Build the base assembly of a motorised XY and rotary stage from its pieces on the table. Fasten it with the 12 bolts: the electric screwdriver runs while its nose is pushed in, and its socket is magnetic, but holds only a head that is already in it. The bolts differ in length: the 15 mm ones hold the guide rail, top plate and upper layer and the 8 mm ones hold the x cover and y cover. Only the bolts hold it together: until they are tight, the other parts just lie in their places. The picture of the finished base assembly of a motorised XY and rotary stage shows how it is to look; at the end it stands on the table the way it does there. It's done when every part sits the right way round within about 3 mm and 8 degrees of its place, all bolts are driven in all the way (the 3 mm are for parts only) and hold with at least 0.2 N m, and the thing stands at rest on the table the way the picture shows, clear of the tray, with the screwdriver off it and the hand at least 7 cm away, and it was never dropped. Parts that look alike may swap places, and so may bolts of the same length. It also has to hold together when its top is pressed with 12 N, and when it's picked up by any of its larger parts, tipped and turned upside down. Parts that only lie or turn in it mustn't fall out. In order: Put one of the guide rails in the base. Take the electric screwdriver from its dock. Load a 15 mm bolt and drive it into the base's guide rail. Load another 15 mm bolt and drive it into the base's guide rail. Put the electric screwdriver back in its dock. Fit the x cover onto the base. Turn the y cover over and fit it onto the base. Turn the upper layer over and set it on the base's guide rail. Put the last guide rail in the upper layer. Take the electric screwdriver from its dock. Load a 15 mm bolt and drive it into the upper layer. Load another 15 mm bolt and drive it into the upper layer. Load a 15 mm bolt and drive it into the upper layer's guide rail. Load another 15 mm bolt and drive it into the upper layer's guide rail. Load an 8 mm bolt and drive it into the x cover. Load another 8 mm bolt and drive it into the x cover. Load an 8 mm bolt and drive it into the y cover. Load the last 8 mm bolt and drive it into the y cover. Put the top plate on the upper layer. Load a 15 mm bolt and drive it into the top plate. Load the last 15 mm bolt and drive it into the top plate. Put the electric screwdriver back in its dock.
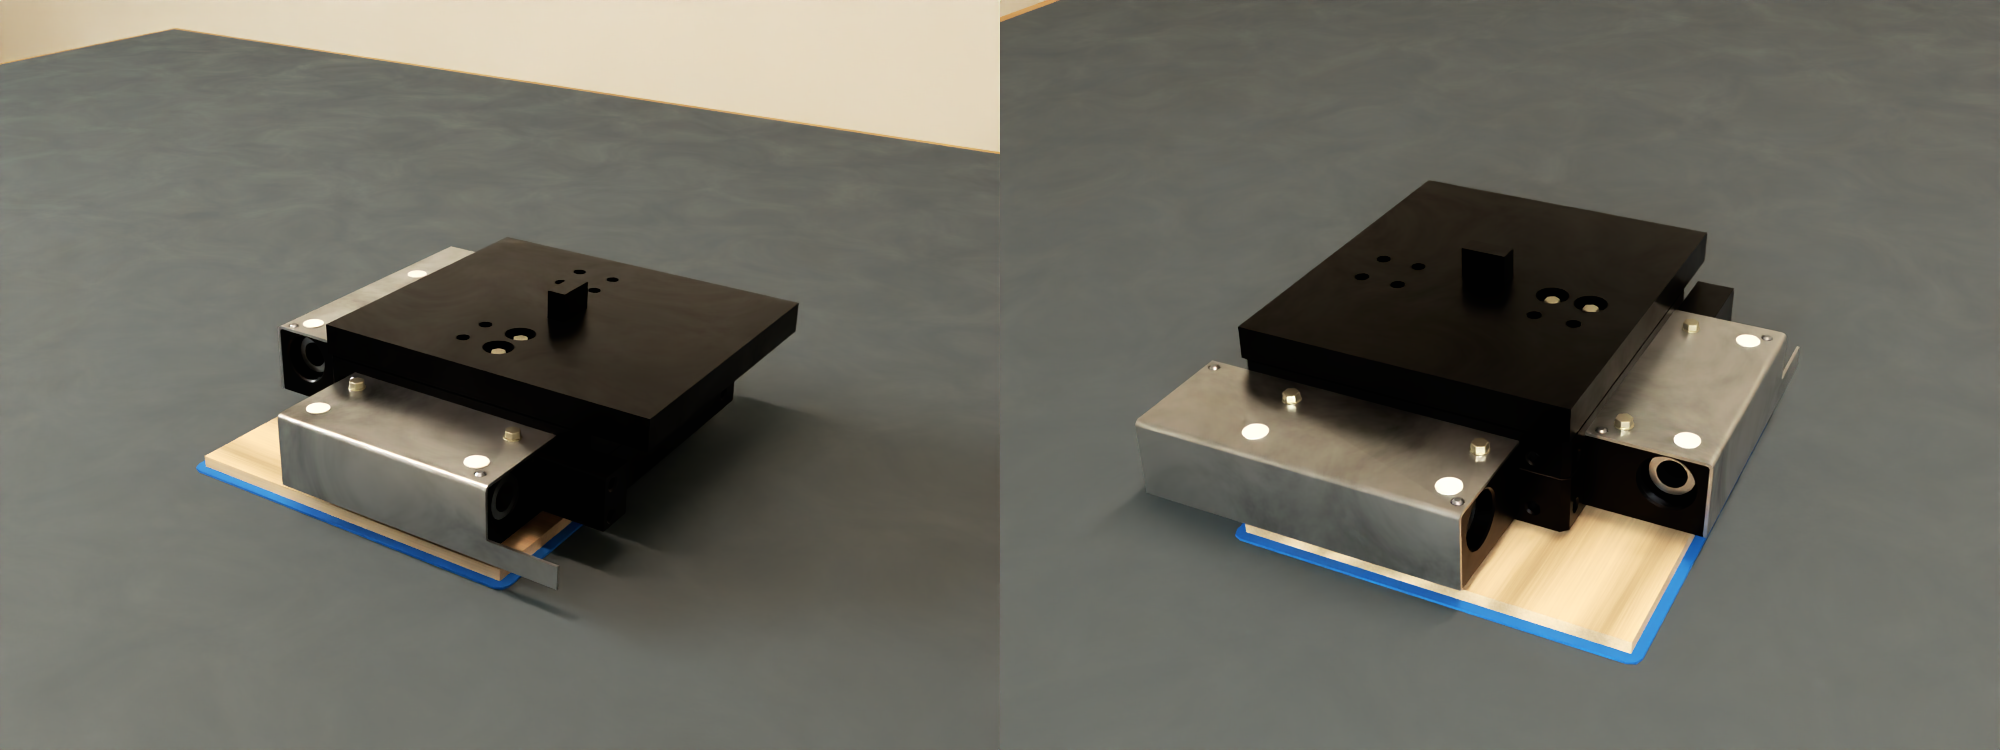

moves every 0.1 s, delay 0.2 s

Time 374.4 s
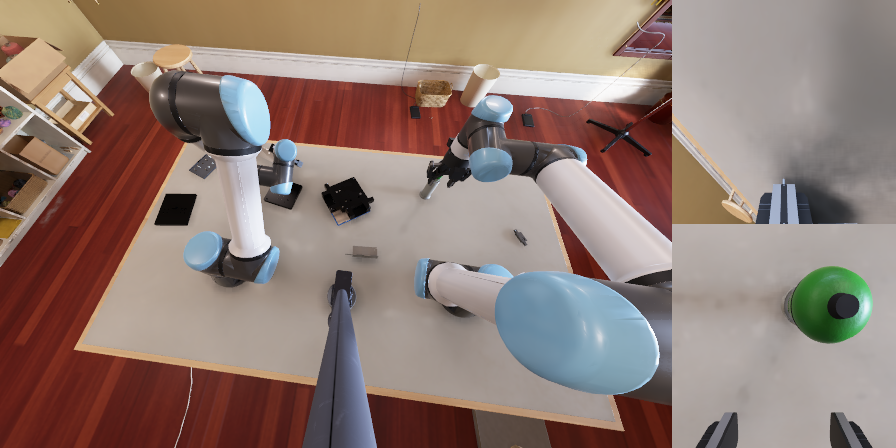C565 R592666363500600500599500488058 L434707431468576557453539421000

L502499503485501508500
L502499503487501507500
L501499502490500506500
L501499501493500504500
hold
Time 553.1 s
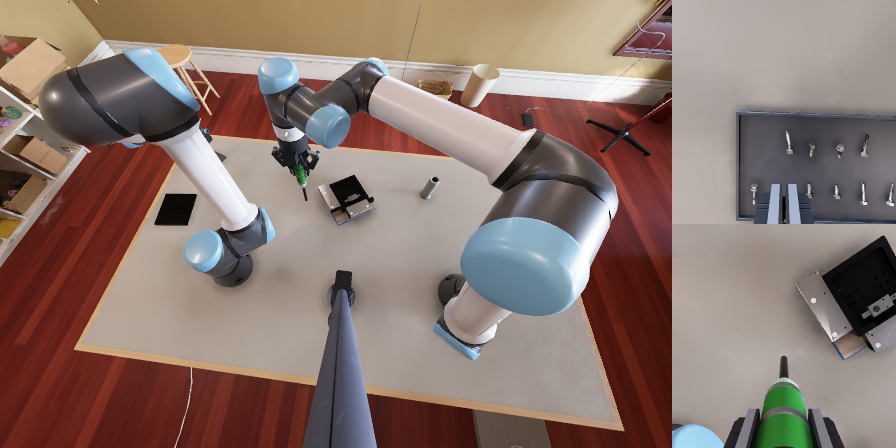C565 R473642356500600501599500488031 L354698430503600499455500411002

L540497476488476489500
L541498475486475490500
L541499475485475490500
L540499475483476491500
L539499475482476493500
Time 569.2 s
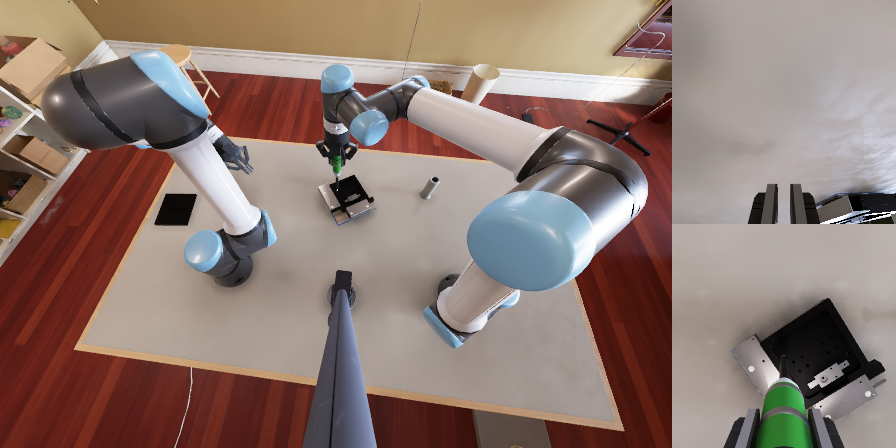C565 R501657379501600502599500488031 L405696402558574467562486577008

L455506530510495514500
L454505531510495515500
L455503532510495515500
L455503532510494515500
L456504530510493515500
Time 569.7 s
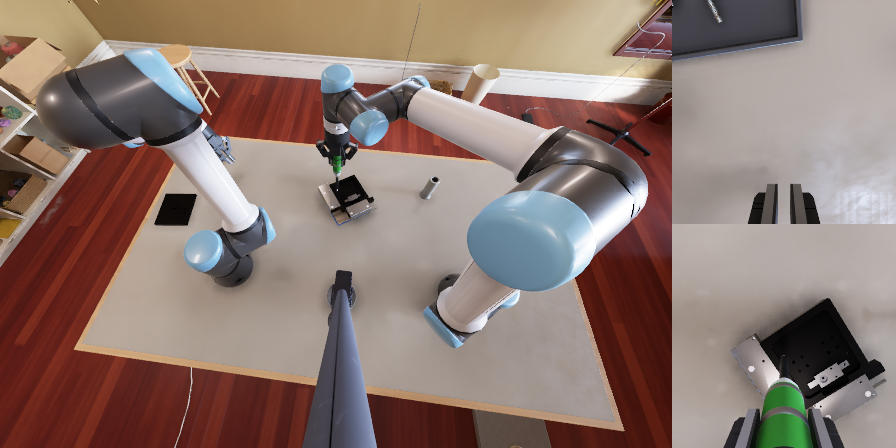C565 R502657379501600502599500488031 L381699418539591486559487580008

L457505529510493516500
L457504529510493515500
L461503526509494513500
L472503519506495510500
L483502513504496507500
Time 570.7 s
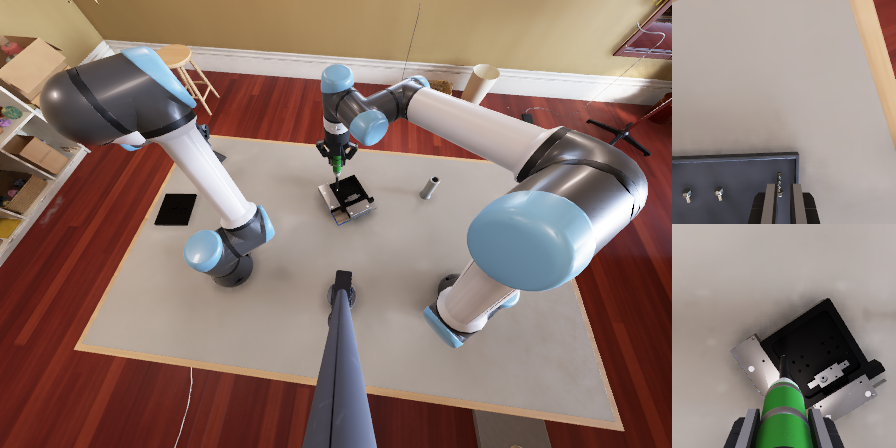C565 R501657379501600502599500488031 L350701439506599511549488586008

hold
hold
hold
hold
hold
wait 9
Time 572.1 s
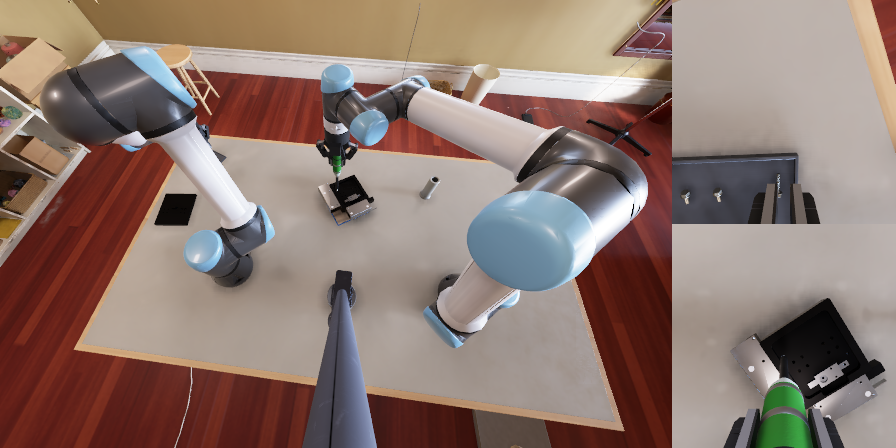C565 R502657379501600502599500488031 L350702439506599511549488586008

hold
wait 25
R499499499
hold
hold
hold
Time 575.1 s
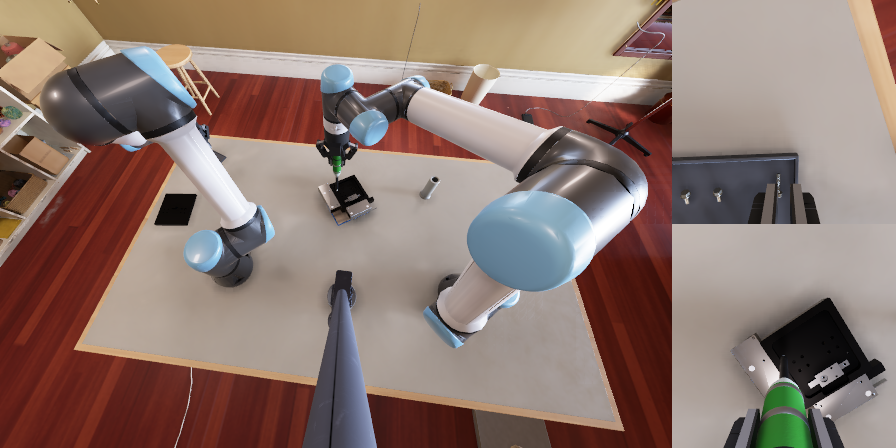C565 R501657379501600502599500488031 L350702439506599511549488586008

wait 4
R499502500
R499504500
R500506500
R501505500
R500506500
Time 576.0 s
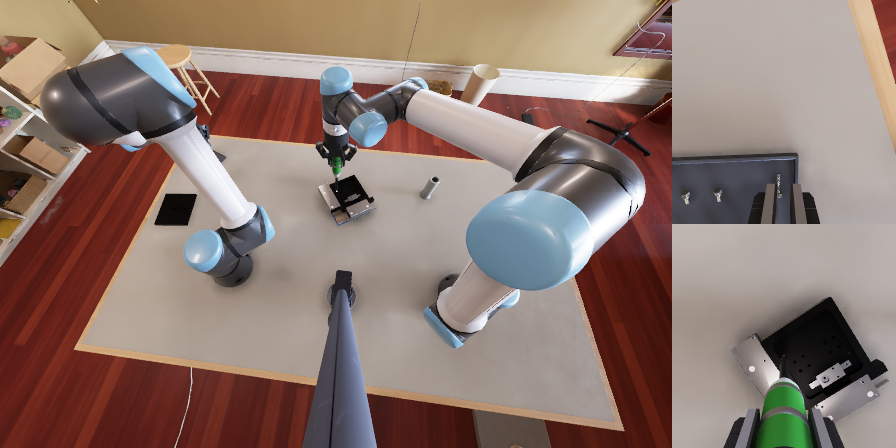C565 R501658379501600502599500488031 L350702439506599511549488586008

R500505500
hold
hold
R500501500
R500503500
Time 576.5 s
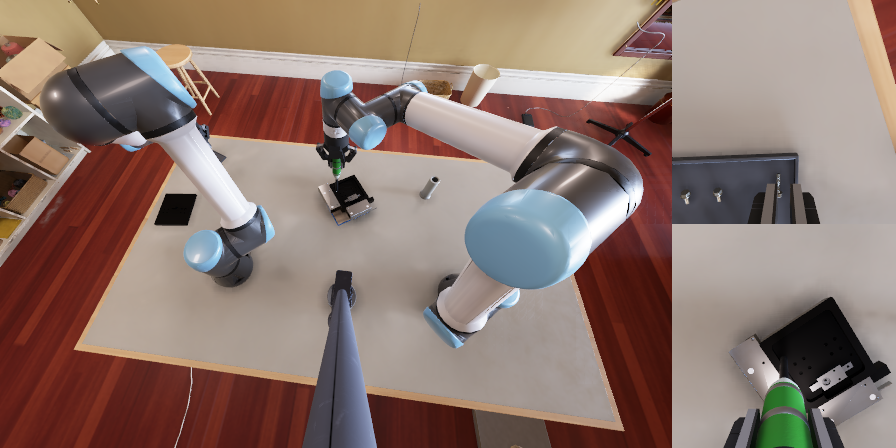C565 R501660379501600502599500488031 L350702439506599511549488586008

R500505500
R500506500
hold
hold
R500504500
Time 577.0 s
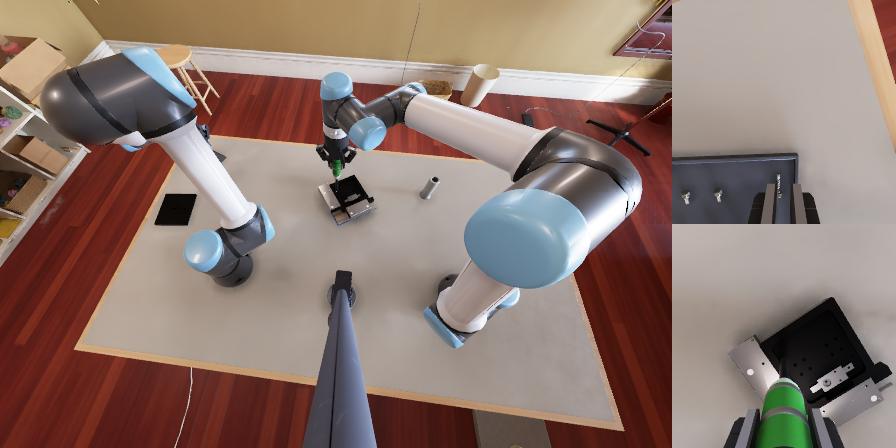C565 R501661379501600502599500488031 L350702439506599511549488586008

hold
R500505500
hold
hold
hold
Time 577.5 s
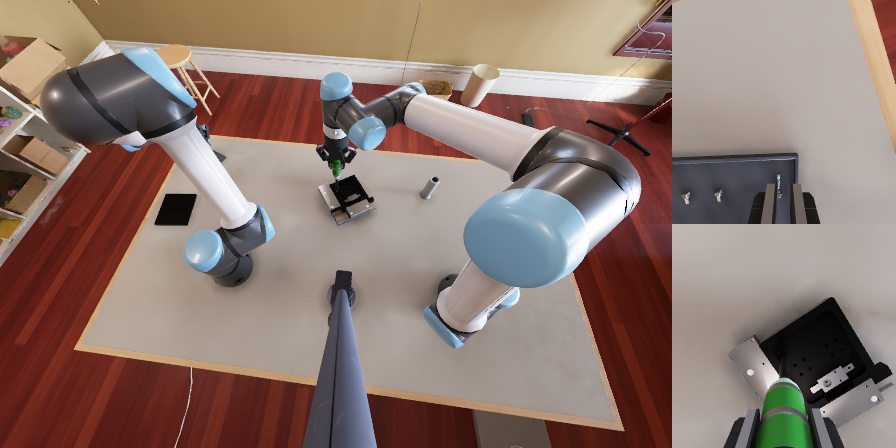C565 R501662379501600502599499488031 L350702439506599511549488586008

hold
hold
hold
hold
R500505500
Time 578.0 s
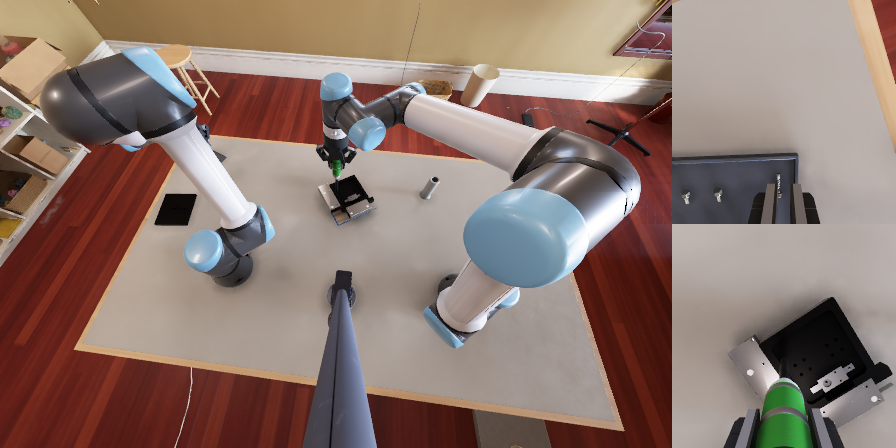C565 R501662379501600502599499488031 L350702439506599511549488586008

hold
hold
hold
hold
R500505500
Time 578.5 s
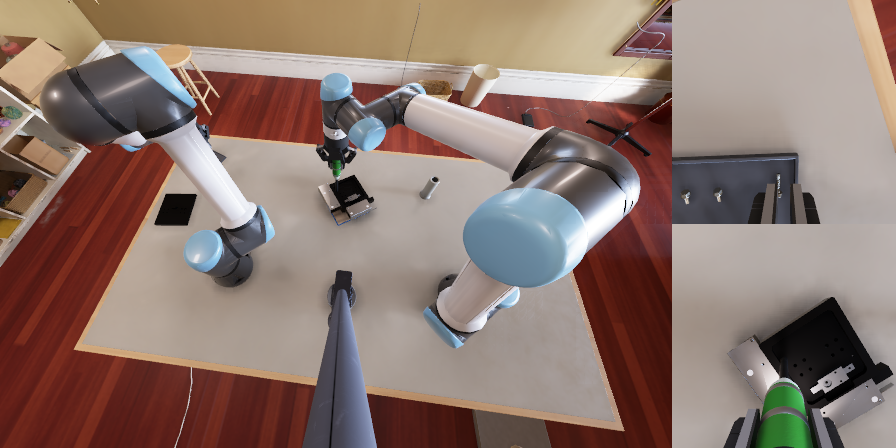C565 R501662379501600502599499488031 L350702439506599511549488586008

hold
hold
R500505499
hold
hold
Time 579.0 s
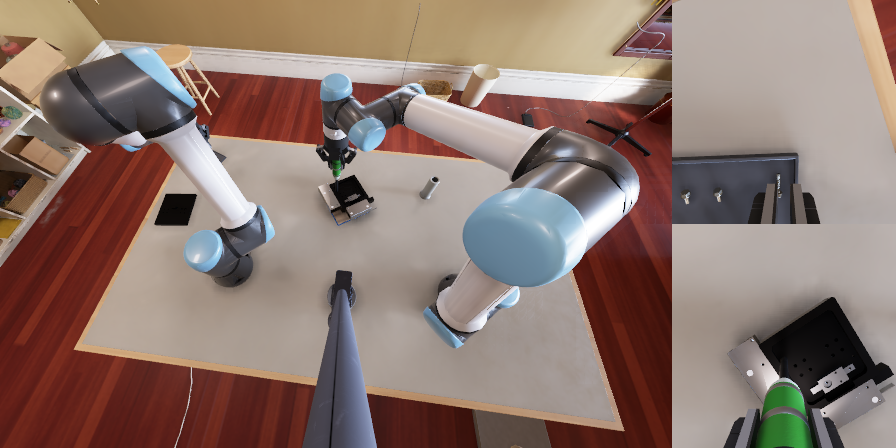C565 R501662379501600502599499488031 L350702439506599511549488586008

R501505500
hold
R500506500
hold
hold
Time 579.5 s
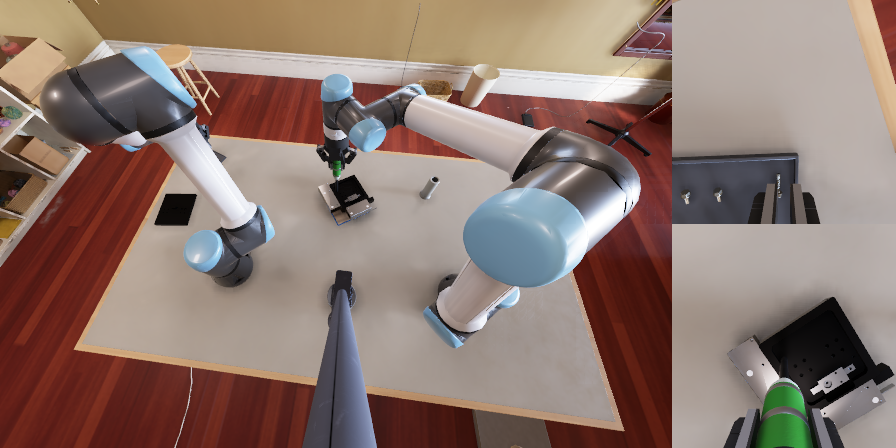C565 R501662379501600502599500488031 L350702439506599511549488586008

hold
hold
hold
hold
hold
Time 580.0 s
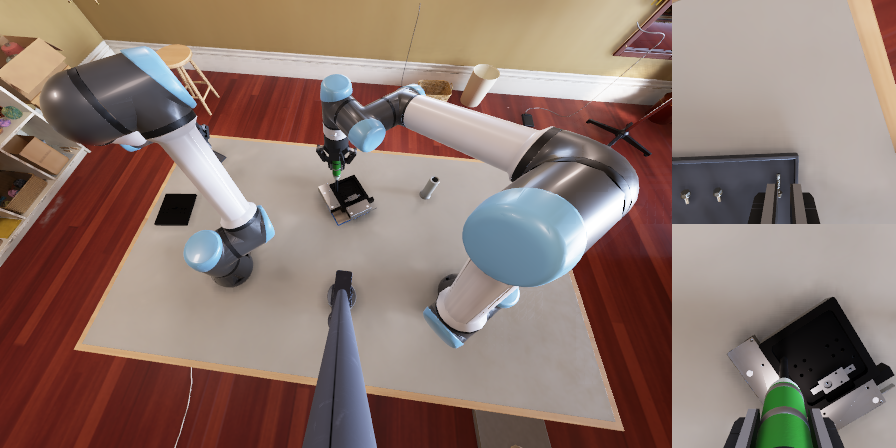C565 R501663379501600502599499488031 L350702439506599511549488586008

hold
hold
R500505500
hold
hold
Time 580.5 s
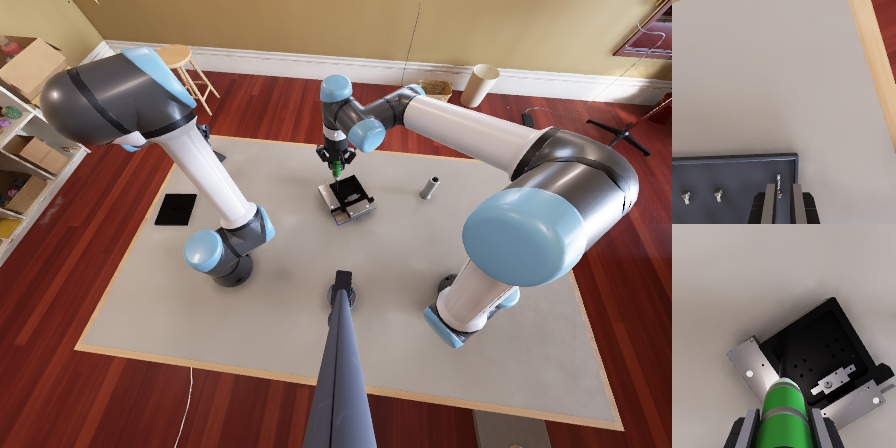C565 R501663379501600502599499488031 L350702439506599511549488586008

R500505499
hold
hold
hold
hold
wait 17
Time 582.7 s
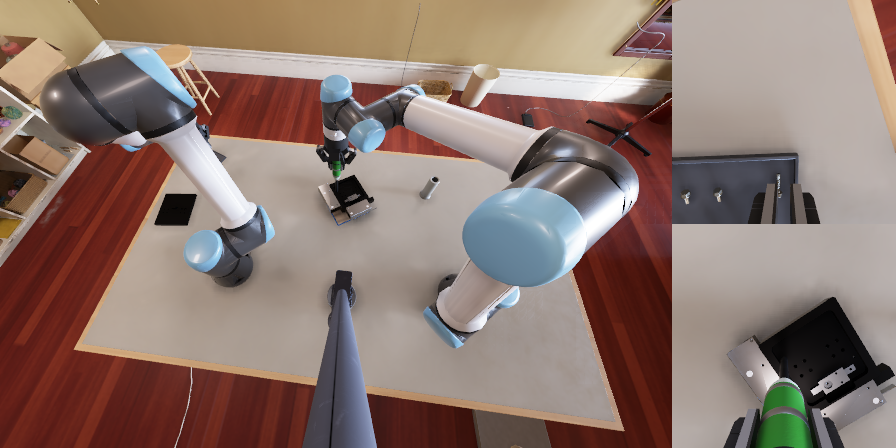C565 R501663379501600502599499488031 L350702439506599511549488586008

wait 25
R501503500 L500503500500501500500
R501499500 L500506500
R501494500 L500510499500501500500
R500489499 L500512499500502500500
R500479499 L500512499
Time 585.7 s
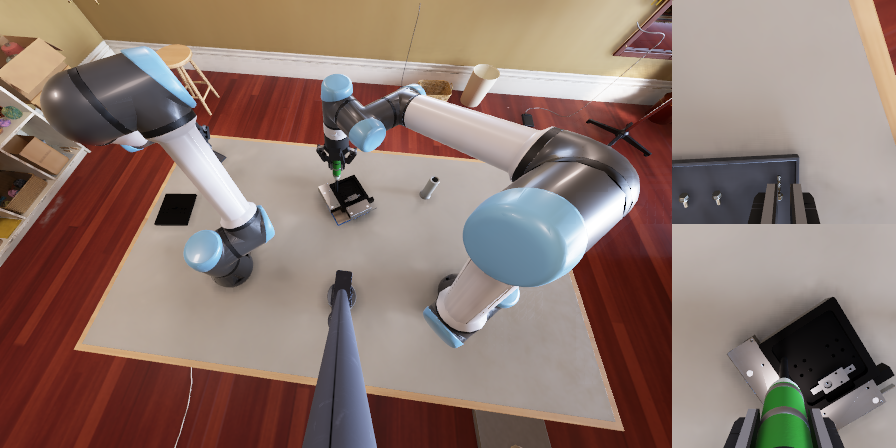C565 R501662379500600502599500488031 L350703439506599511550488586008

R499471499 L500509500
R495471496 L499505500
R489473492 L499504500
R480477485
R471481477
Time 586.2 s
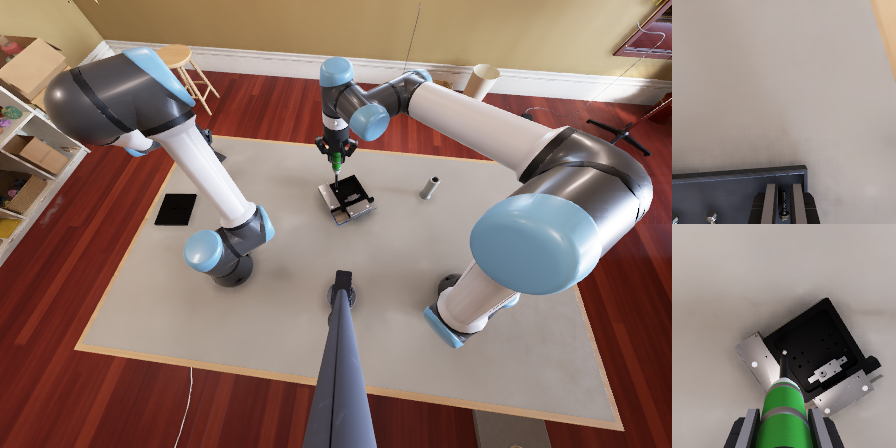C565 R500651378500600502599500488031 L350708439506599511552488585008

R467484473
R466484471
R467485473
R468486475
R475489481499500501500
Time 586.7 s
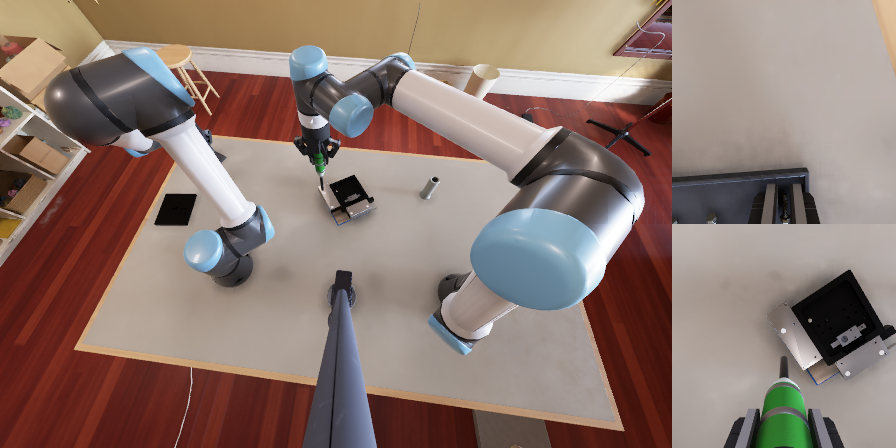C565 R485641366501600502599499488031 L350708439506599511552488585008

R483492487
R492496494
hold
hold
R500499500
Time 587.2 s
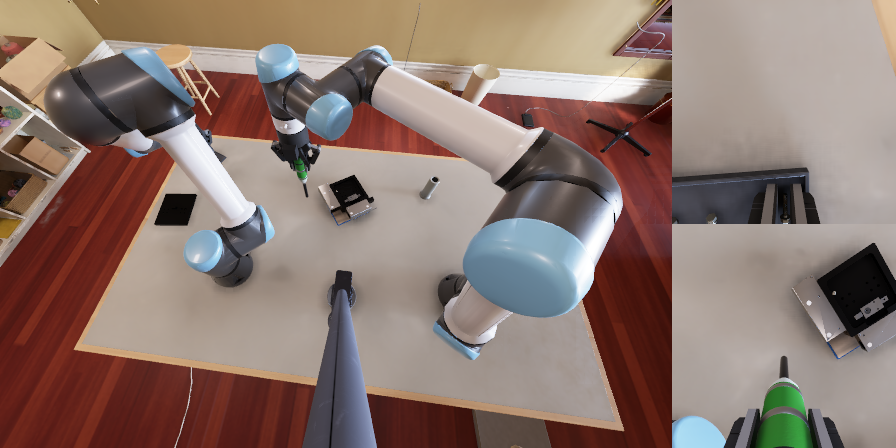C565 R474636357500600502599500488031 L350708439506599511552488585008

hold
hold
L500500499
L499500498
L498501497
L498500497
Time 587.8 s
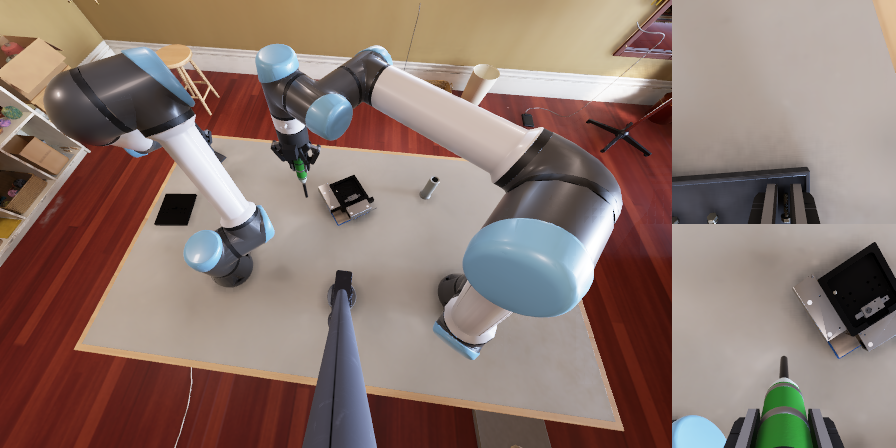C565 R474636357500600502599500488031 L350708438506599511552488585008

L499501497
L499501498499500500500
L500501499496500502500
L501502501493499504500
L501502502493499504500
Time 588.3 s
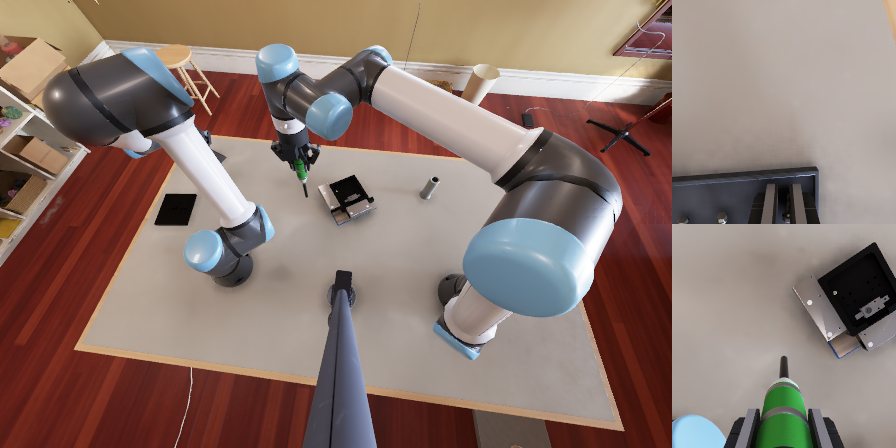C565 R474636357500600502599500488031 L349708437506599510552489585008

L501501502495500503500
L501501501497500502500
hold
hold
hold
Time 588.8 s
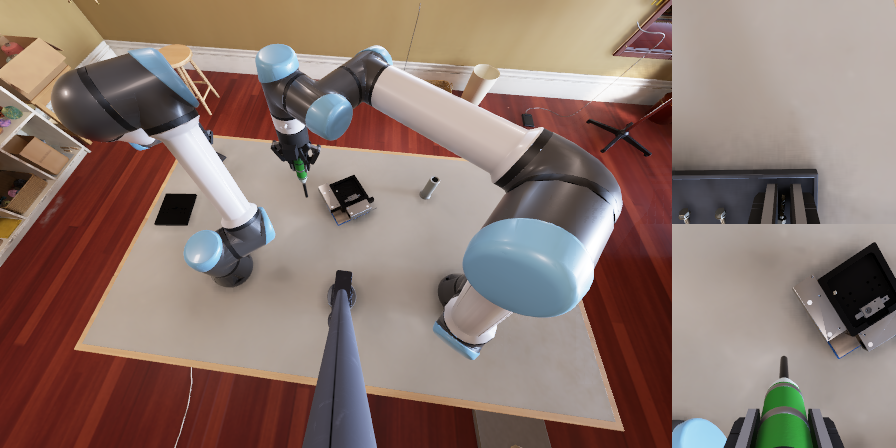C565 R474636357500600502599500488031 L350709438500600500551500586008

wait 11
L499501499
hold
hold
hold
hold
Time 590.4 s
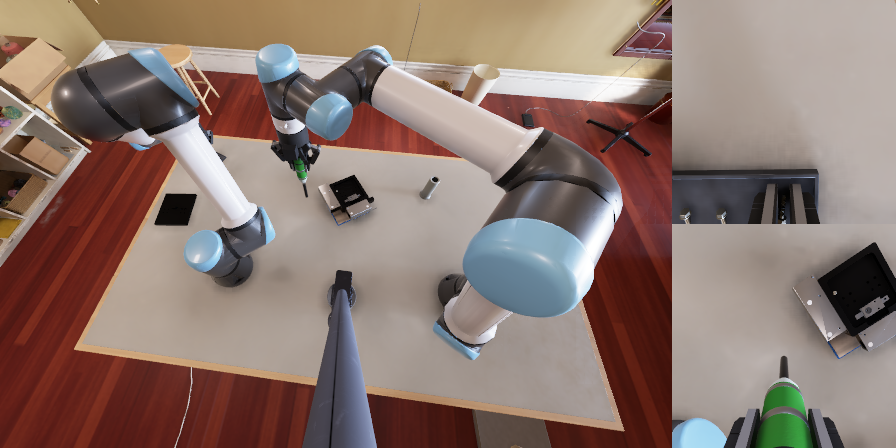C565 R474636357500600502599500488031 L350709438500600501551499586008

hold
hold
L499501499
hold
hold
L499501499
hold
hold
hold
L499501500500500500497
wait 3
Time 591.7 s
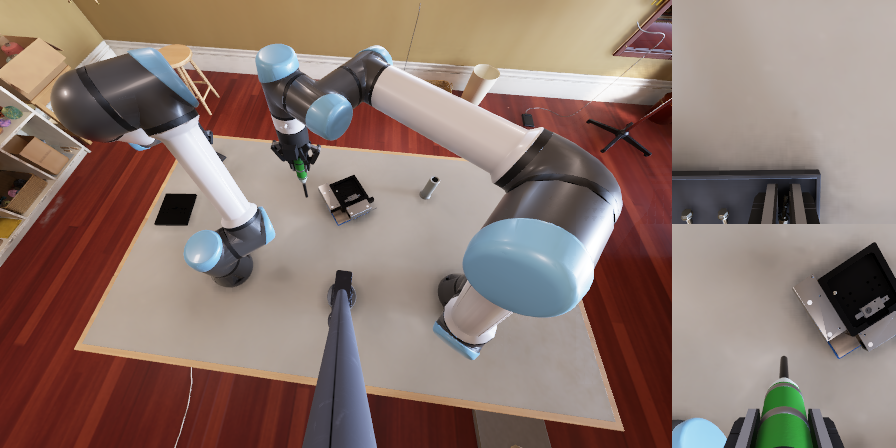C565 R474636357500600502599500488031 L349709437500600500551499586002

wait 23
R500500500 L500500500
R500502500 L500498500
R499505500 L500492500
R499508500 L500484500
R499510499 L502478499499501499500
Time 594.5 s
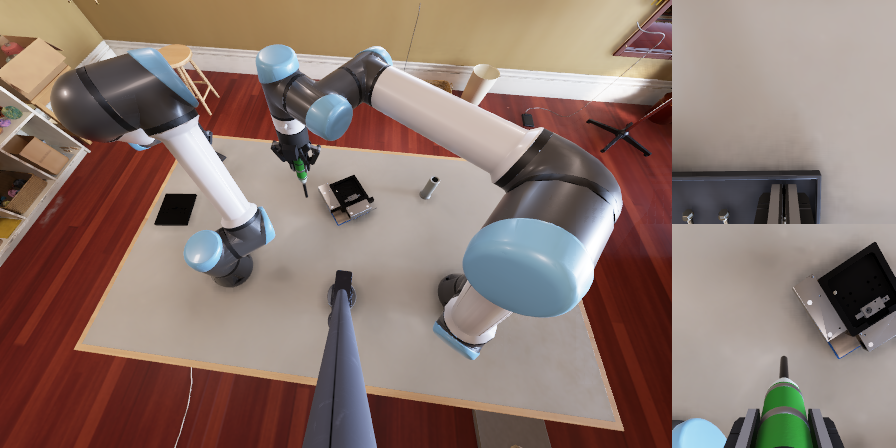C565 R474637357500600502599500488031 L349708437500600500551499586002

R499511499 L507476496498501497500
R500509500 L516479490497502494500
R500505500 L528488482495505491500
R500502500 L538495475493506488500
L543499471492506485500
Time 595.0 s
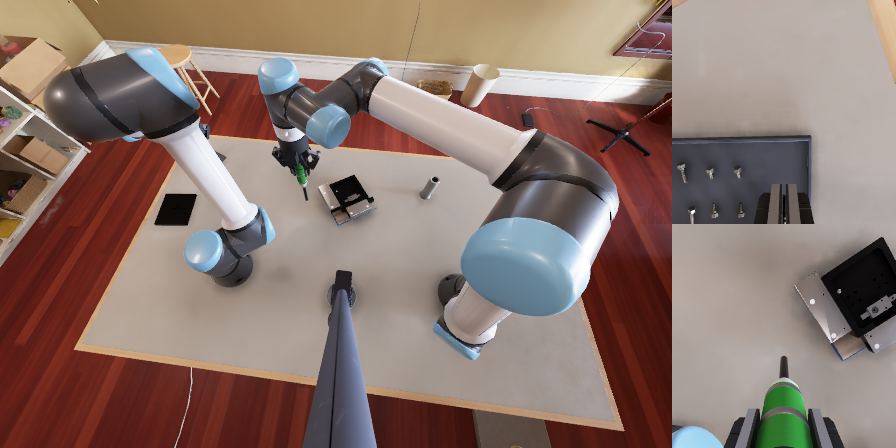C565 R473642357500600502599500488031 L353698435505600498553499585002

L543499470491506485500
L544499470491506485500
L545498471491505485500
L546498471491505485500
L546497471490504485500
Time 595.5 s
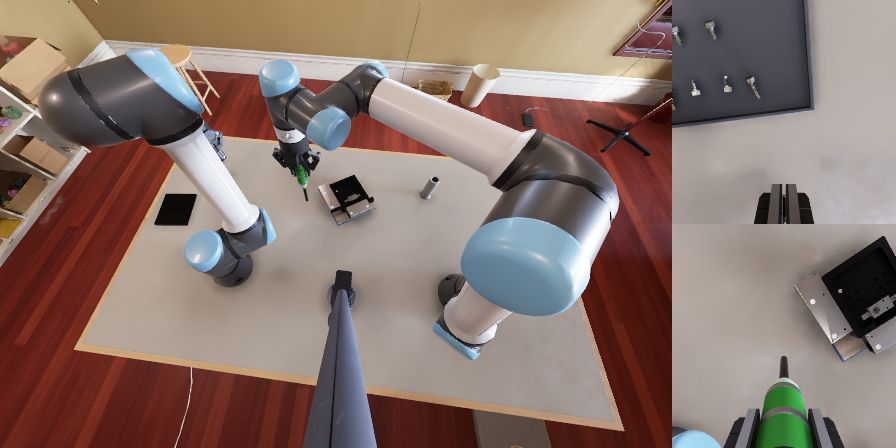C565 R473643357500600502599500488031 L375696420527595483562496579002

L545498471490503485500
L544499470490503485500
L544498471490503486500
L543498471490502486500
L543498472490502486500
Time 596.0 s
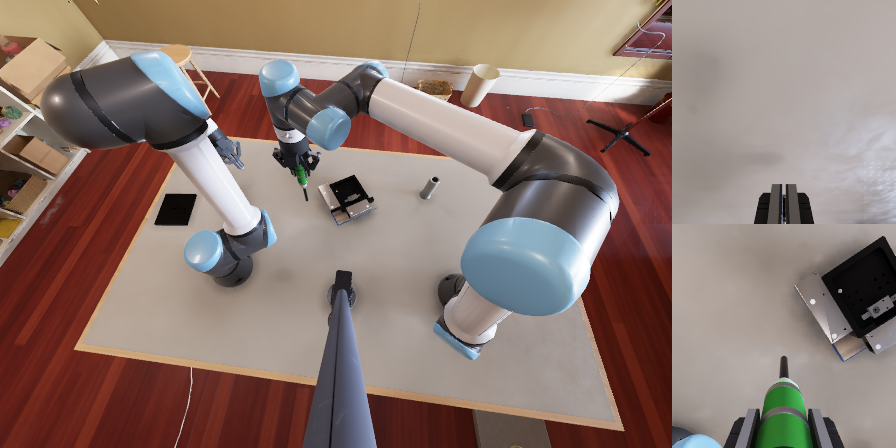C565 R473643357500600502599500488031 L400695404549580465566492575002

L543498472490501487500
L545499471490501488500
L545499472490500488500
L545498471489500488500
L544498471489499489500
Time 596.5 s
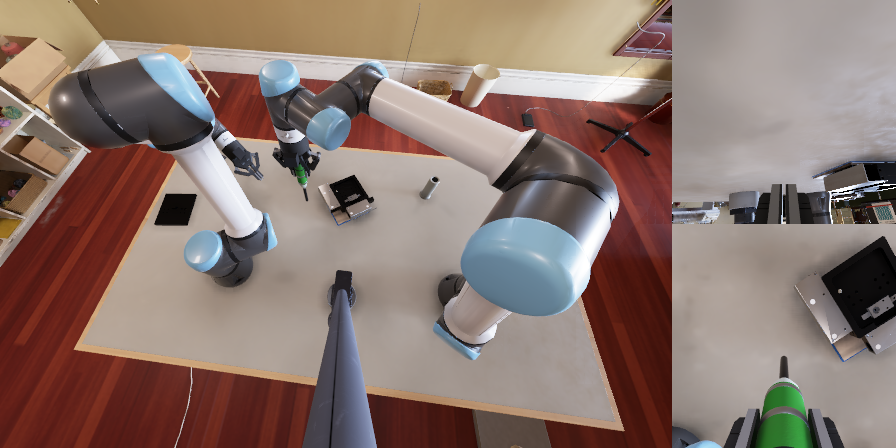C565 R473643357500600502599500488031 L423694389564559451566490574002

L544498473489499489500
L544498473489498490500
L543498472488498491500
L542498471488498491500
L540497473489497492500
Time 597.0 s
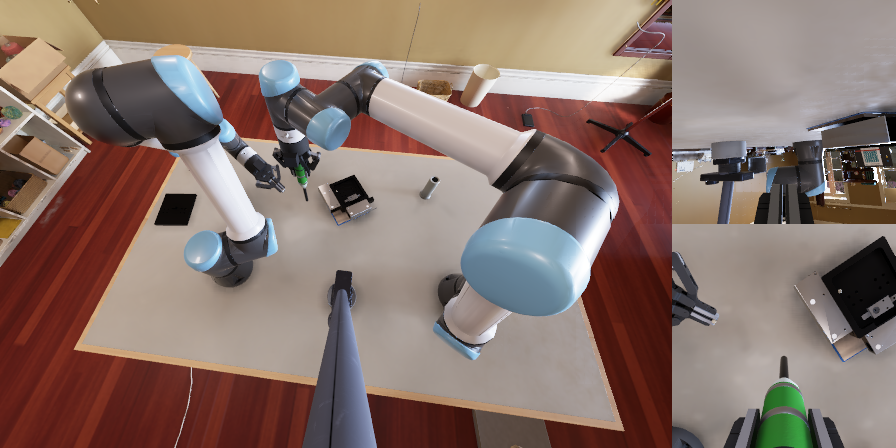C565 R473643356500600502599500488031 L448693374574535442564493577002

L536497476491497494500
L528497482494498496500
L519496488496499498500
L511497493498499499500
L504498496
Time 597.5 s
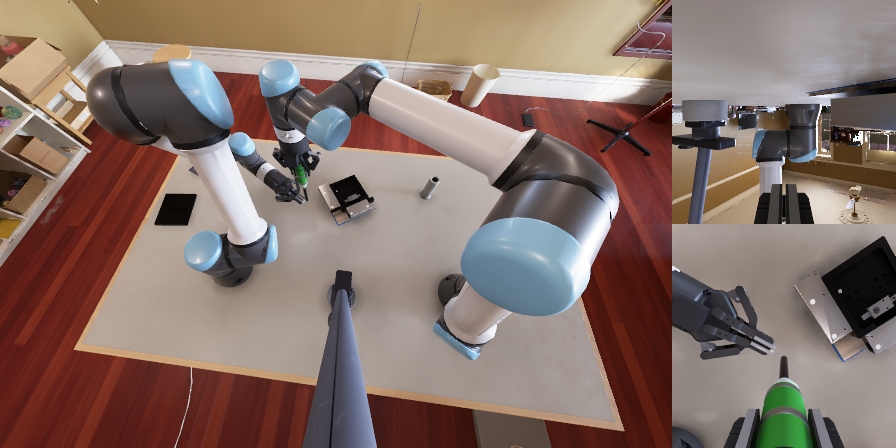C565 R473643357500600502599500488031 L468692360579515440561499579002

hold
L500500500
hold
hold
hold
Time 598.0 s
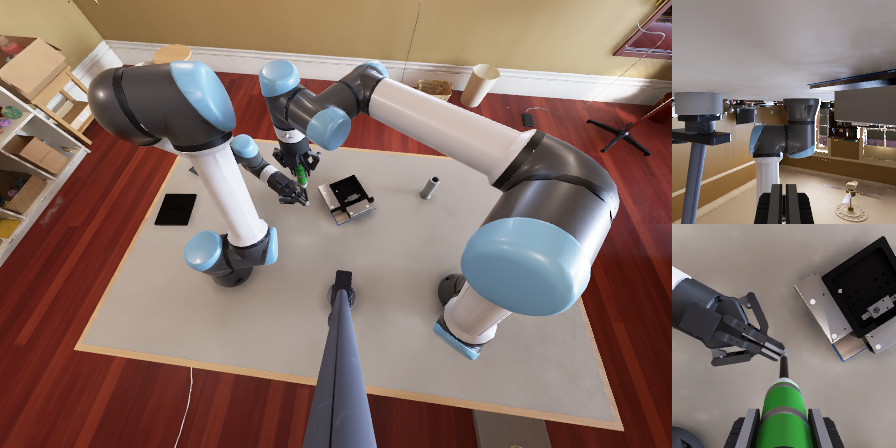C565 R473643357500600502599500488031 L471691358579513441560500580002

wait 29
R499501500
R499504500
R499506500
R499506499
R500505499
R500505500
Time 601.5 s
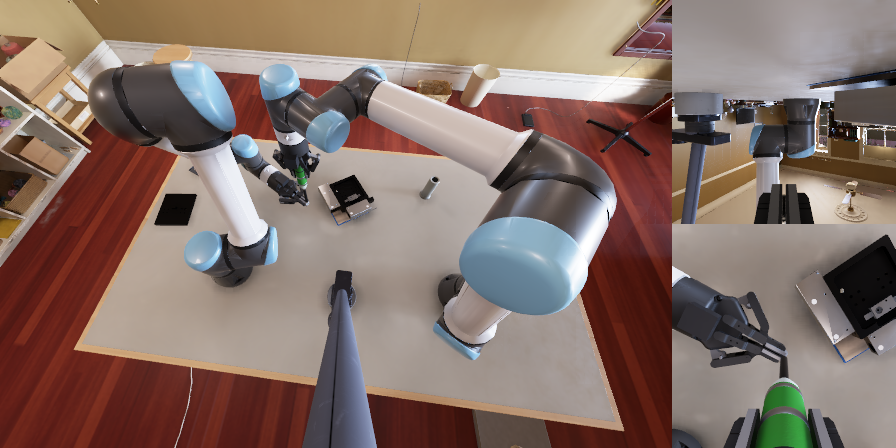C565 R473645357500600502599500488031 L471691358579513441560500580002

R500505501
R499506501
R500506500
R500506500
hold
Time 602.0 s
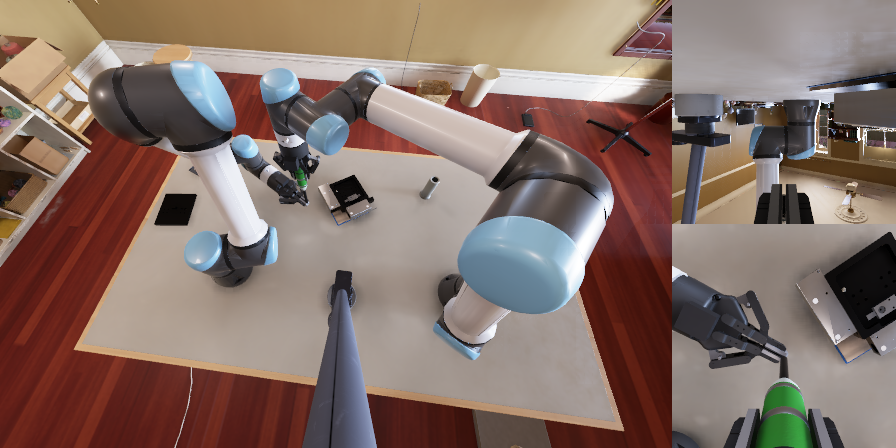C565 R473647357500600501599500488031 L471691358579514441560500580002

R500504499500500500500
R500502499
R500501499
R500501499
hold
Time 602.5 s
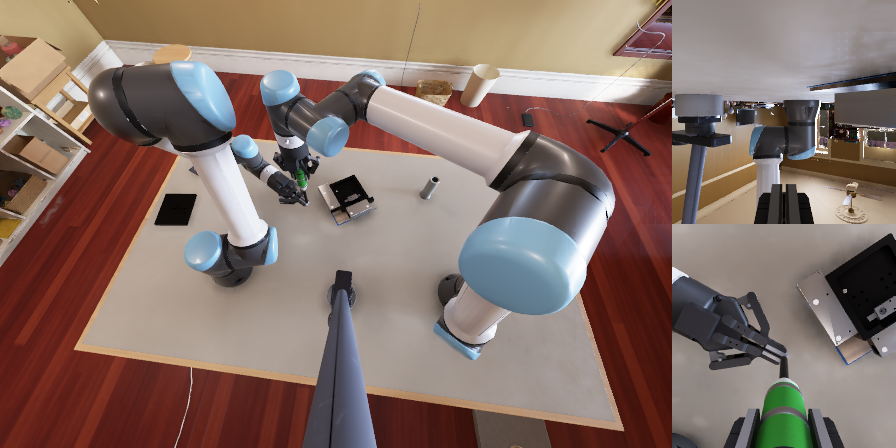C565 R473647357500600502599500488031 L471691358579514440560500580002

hold
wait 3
R500502500 L500499500500500499506
R500501500
R499500500 L500500500
hold
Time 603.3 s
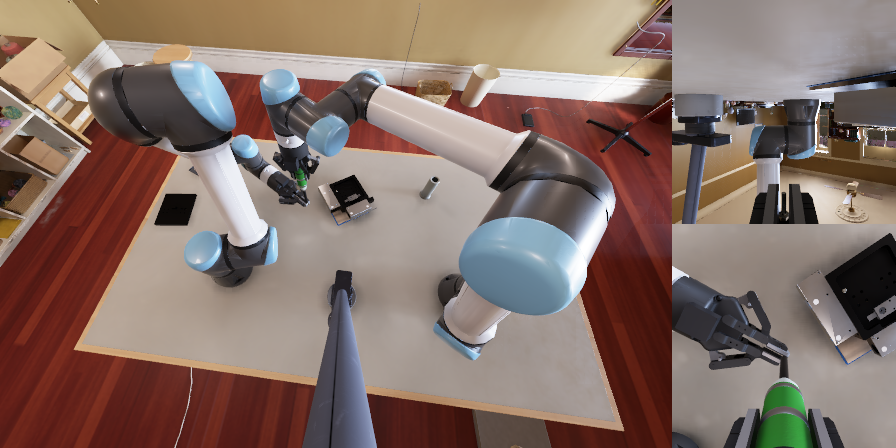C565 R473647356500600502599500488031 L471691358579513441560499580013

R500497499
R501494499
R500490500
R500487500
R500489500
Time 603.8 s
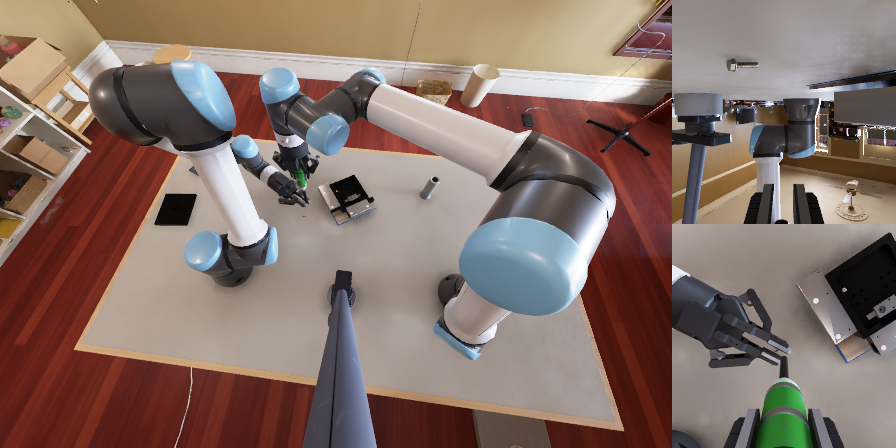C565 R473645356500600502599500488031 L471691358579513441560499580012

R500493500
R500498500
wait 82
R502499500
R509497499
R519494499
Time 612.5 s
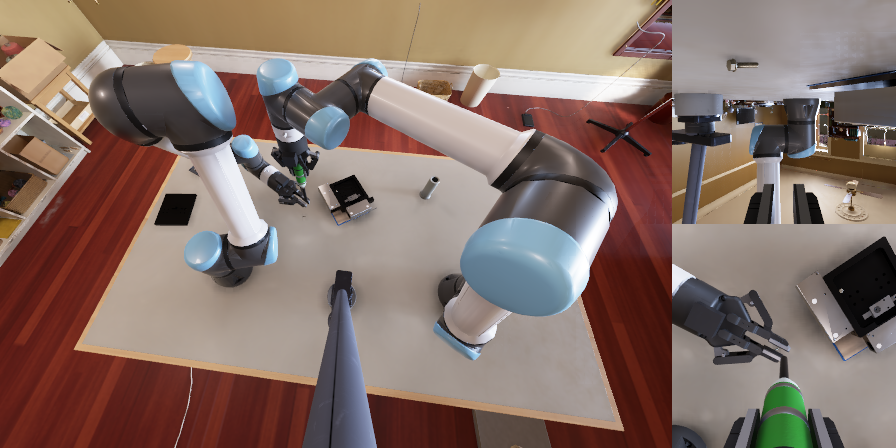C565 R473642356500600502599500488031 L471691358579513441560499580012

R531491498
R541490496
R546489494
R548490494 L500500500501500500497
R546491494 L500501500503502500500
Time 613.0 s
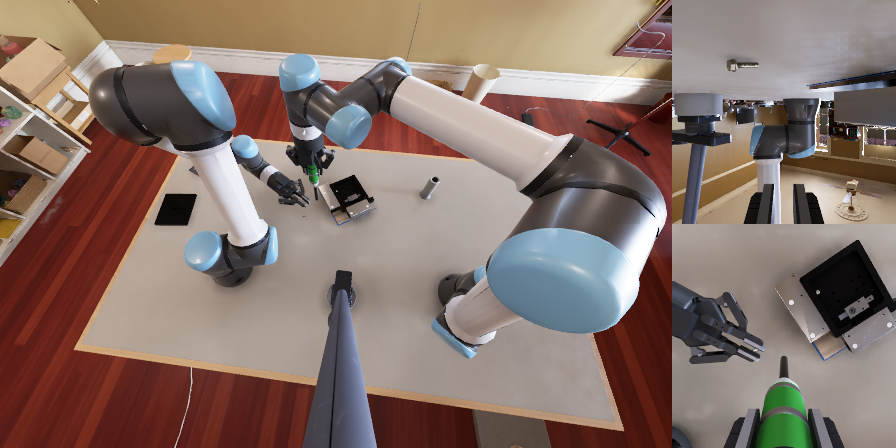C565 R486639355499600502599501488031 L471691358579513441560499580012

R541493494 L500502500508506500500
R530495494 L499503498515512498500
R519497496 L499504497522517497500
R509498498 L499506497526520496500
L499506497528523496500
